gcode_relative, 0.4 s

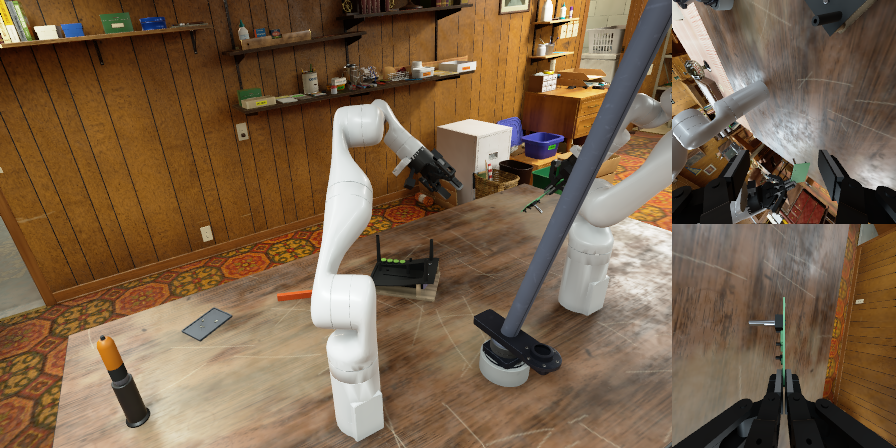R 330 -543 183, 55 25 -80, 79 16 59, 2. L 410 -202 243, -62 -42 -66, 76 -12 -64, 72. Camera -446 567 708, 82 -37 -44, -45 -89 -9

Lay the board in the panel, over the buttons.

T1 G91 G1 X27.8 Y77.7 Z34.9 A-4.0 B3.4 C11.3 S0.0
T2 G91 G1 X-17.6 Y-28.8 Z-1.5 A0.5 B9.7 C4.5 S72.4
